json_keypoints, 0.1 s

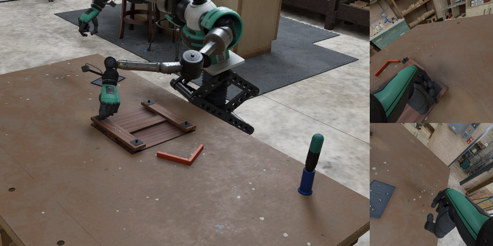R 572 -230 933, 0 0 -100, 97 26 0, 8, tips 17 31 107, 18 64 108, 6 43 74, -10 40 66, -21 39 59. L 706 355 788, 22 0 -97, -18 -98 -4, 0, tips 18 -36 106, 19 -54 108, 6 -44 67, -10 -42 59, -21 -40 54. Base. Camera 1245 2053 1714, -42 -78 -47, -89 45 5
{"right": {"points": [572.1, -229.9, 1052.7, 558.7, -233.1, 932.7, 585.6, -226.0, 932.7], "thumb": [17.3, 30.8, 106.8], "index": [17.7, 63.9, 108.3], "middle": [6.4, 43.3, 74.3], "ring": [-9.8, 40.4, 66.0], "little": [-21.4, 39.0, 59.5]}, "left": {"points": [678.8, 355.1, 905.4, 704.0, 345.2, 788.0, 707.5, 364.8, 788.8], "thumb": [18.2, -36.0, 106.3], "index": [19.3, -53.6, 107.9], "middle": [6.5, -43.9, 66.5], "ring": [-9.8, -41.8, 59.2], "little": [-21.0, -40.4, 53.9]}, "base": [0.0, 0.0, 0.000]}

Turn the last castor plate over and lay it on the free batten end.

{"right": {"points": [572.1, -229.8, 1052.7, 558.7, -233.1, 932.7, 585.5, -226.0, 932.7], "index": [17.7, 63.8, 108.2], "middle": [6.4, 43.3, 74.4], "ring": [-9.8, 40.5, 66.1], "little": [-21.3, 39.0, 59.6]}, "left": {"points": [679.0, 355.1, 906.9, 704.0, 344.1, 789.5, 708.0, 365.9, 790.4], "thumb": [18.2, -32.0, 107.3], "index": [18.3, -59.6, 107.9], "middle": [6.5, -43.9, 71.5], "ring": [-9.8, -41.9, 61.2], "little": [-21.0, -40.4, 56.9]}, "base": [0.0, -0.1, 0.000]}
